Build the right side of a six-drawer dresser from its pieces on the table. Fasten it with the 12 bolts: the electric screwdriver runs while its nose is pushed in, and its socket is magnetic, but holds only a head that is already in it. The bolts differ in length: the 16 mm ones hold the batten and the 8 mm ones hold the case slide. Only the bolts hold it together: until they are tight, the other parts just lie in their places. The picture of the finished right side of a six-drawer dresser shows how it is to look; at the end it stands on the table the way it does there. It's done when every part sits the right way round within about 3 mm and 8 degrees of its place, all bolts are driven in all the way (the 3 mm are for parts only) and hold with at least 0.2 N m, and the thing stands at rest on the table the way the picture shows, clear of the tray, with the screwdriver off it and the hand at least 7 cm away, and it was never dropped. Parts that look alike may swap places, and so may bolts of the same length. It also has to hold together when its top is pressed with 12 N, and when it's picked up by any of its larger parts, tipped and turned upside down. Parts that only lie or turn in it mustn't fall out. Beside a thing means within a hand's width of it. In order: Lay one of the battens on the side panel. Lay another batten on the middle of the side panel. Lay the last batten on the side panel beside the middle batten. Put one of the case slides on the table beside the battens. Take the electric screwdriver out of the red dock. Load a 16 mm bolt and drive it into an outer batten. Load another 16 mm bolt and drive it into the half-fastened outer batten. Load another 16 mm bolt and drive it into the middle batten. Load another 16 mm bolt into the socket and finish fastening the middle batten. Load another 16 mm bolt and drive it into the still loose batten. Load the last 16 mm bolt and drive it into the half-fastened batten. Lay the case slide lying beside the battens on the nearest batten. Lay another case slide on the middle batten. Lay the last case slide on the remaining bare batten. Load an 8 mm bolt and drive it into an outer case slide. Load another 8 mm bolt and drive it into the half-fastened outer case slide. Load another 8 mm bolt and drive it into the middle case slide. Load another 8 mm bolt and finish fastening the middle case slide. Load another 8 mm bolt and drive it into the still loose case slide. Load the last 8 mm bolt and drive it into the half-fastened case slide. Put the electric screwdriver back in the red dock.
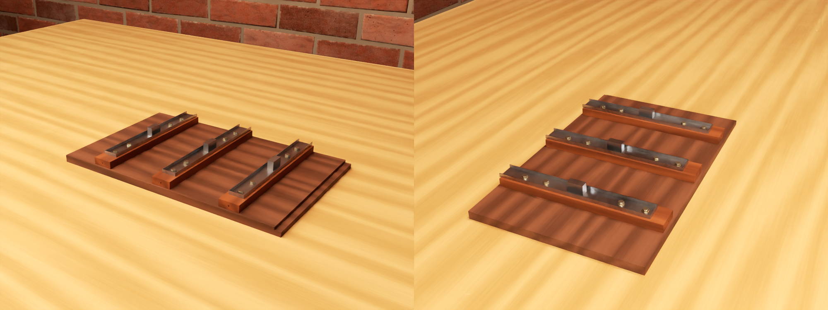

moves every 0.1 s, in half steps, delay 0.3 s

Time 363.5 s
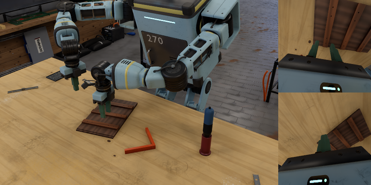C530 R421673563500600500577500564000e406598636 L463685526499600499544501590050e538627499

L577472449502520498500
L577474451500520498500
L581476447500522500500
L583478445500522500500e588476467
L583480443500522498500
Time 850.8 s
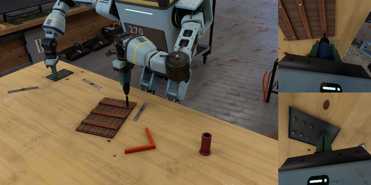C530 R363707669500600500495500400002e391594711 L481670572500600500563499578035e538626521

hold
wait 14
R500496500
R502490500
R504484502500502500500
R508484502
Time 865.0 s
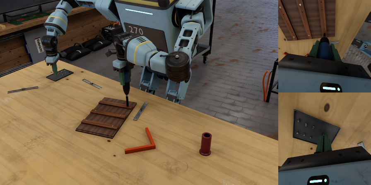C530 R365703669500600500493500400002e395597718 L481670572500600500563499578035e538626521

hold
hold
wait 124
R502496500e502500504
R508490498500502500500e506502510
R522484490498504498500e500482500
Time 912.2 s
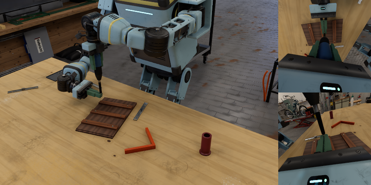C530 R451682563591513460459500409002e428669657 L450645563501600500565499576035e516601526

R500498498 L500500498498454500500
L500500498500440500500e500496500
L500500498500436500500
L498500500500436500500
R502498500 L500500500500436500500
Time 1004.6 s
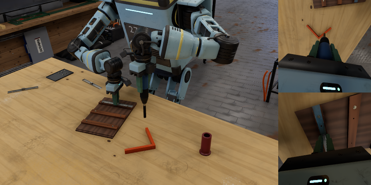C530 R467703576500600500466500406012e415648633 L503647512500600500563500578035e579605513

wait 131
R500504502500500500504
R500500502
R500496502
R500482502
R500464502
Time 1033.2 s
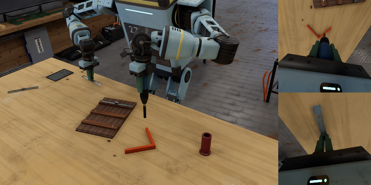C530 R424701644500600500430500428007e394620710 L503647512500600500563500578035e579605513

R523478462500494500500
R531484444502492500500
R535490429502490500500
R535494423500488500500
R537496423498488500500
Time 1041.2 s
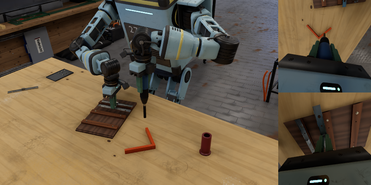C530 R464697558500600500465500406007e420643621 L503647512500600500563500578035e579605513

R482512490
R486510492
R490508496
R496506498
R500504500
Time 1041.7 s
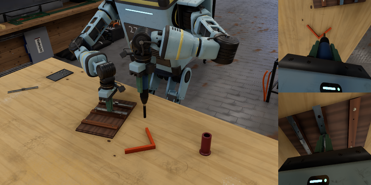C530 R460700556501600500466500406007e420643622 L503647512500600500563500578035e579605513

R500502498
R500502498
hold
hold
hold
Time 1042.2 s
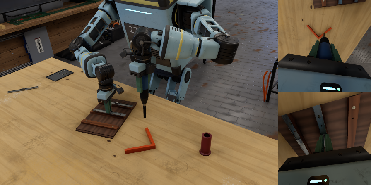C530 R459702555501600500466500406007e420643622 L503647512500600500563500578035e579605513

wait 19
R500500502
hold
R500502502
R500504502
hold
R500504500
hold
R500502502
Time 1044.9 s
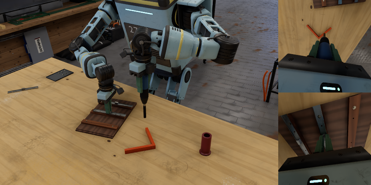C530 R459702555501600500466500406007e420643622 L503647512500600500563500578035e579605513

R500504502
hold
R500500500
hold
hold
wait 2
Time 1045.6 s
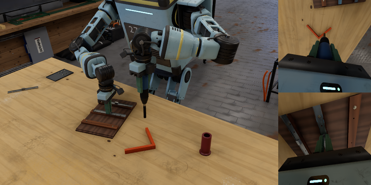C530 R459702555501600500466500406007e420643622 L503647512500600500563500578035e579605513

hold
hold
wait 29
R500500502500500500514
R500500502500500500505
hold
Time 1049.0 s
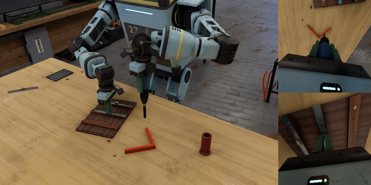C530 R459702555501600500466500406007e420643622 L503647512500600500563500578035e579605513

hold
hold
R500502500
R500506500
hold
hold
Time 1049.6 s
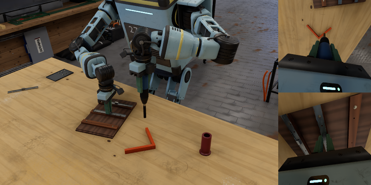C530 R459703555501600500466500406012e420643622 L503647512500600500563500578035e579605513

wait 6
R502502500
R506502500
hold
R504500500
R500500500
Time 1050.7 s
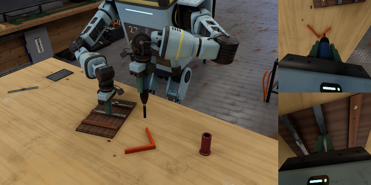C530 R459703555501600500466500406012e420643622 L503647512500600500563500578035e579605513

R492500502
R490500502
R494502502
R498502500
R500502496
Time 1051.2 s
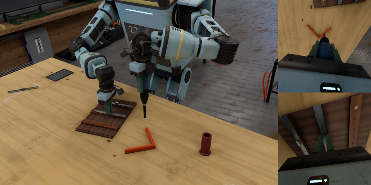C530 R459703556501600500466500406012e420643622 L503647512500600500563500578035e579605513

R502502494
hold
R502502502
R504502508
R504502510
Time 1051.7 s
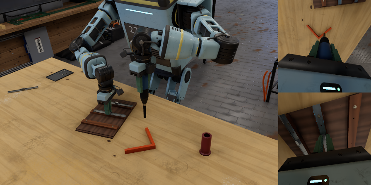C530 R459703555500600500466500406011e420643622 L503647512500600500563500578035e579605513

hold
R502502500
R502502494
R502502492
hold
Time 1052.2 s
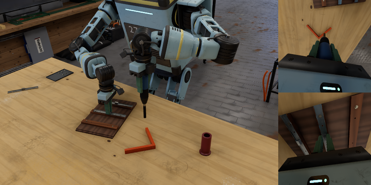C530 R459703556500600500466500406012e420643623 L503647512500600500563500578035e579605513

R500502498
R498502502
R498502504
hold
hold
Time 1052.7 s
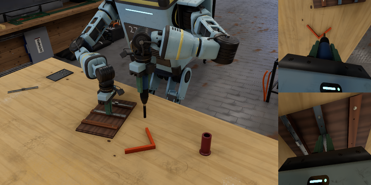C530 R459703555500600500466500406011e421643622 L503647512500600500563500578035e579605513

hold
hold
hold
hold
hold
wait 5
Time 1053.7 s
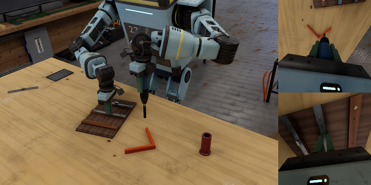C530 R459703555501600500466500406012e420643622 L503647512500600500563500578035e579605513

hold
hold
hold
hold
hold
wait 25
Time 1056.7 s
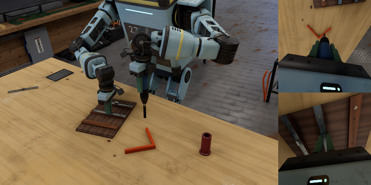C530 R459703555501600500466500406012e420643622 L503647512500600500563500578035e579605513

hold
hold
hold
hold
hold
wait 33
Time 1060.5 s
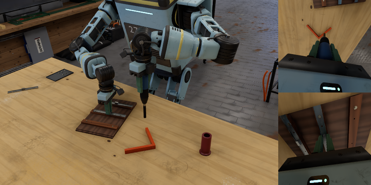C530 R459703555501600500466500406012e420643622 L503647512500600500563500578035e579605513

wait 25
R498500502500500500504
R498496500
R500486500
R500470498
R494458500498502500500
R488450506498506500500
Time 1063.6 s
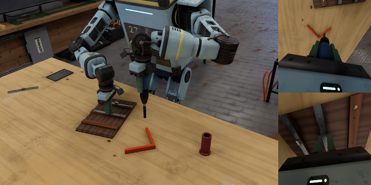C530 R459702555501600500466500406016e420643622 L503647512500600500563500578035e579605513

R474454514500514500500
R458466523500522500500
R440482533500532500530
R425496539502538500500
R419504541502542500500
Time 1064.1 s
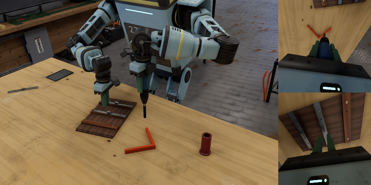C530 R453690558500600499457499410016e413639625 L503647512500600500563500578035e579605513

R417504543500542500500
R417504543500544500500
R417508545500544500500e471506566
R419508547502542500500
R417506545502542500500
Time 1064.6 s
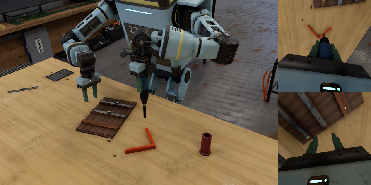C530 R432690570500600499426499433046e402639642 L503647512500600500563500578035e579605513

R417506543500542500500
R417506545500544500500
R415502545500544500500
R415502545500542500500
R413504545500542500500
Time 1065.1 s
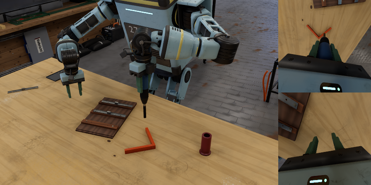C530 R409692583500600499405500468046e396639659 L503647512500600500563500578035e579605513

R417506545500542500500
R417506545502544500500
R417506545500544502500
R417506545500542502500
R415506545500542500500
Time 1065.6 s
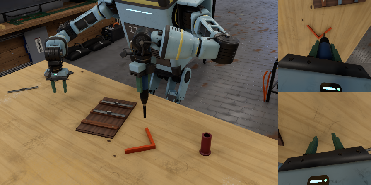C530 R389693594500600499400500504046e393636670 L503647512500600500563500578035e579605513

R415502543500542500500
R415500543500542500500
R419502543500542500500
R419504543500544502500
R419506545502544502500
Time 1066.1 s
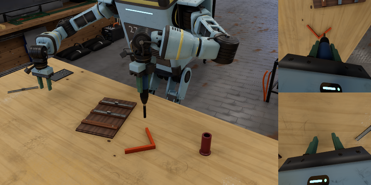C530 R364694608500600500412500548046e391632680 L503647512500600500563500578035e579605513

R417504543500542500500
R417504541500542500500
R417502543500544502500
R423506539500540502500
R434514533500534502500
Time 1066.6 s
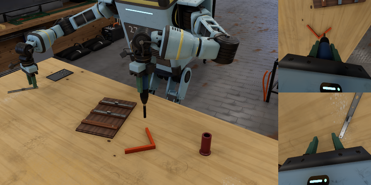C530 R342696620500600500439500579046e390630679 L503647512500600500563500578035e579605513

R450522523502526502500
R466526517502518502500
R480524510500508500500
R492520506
R498514500500500502500
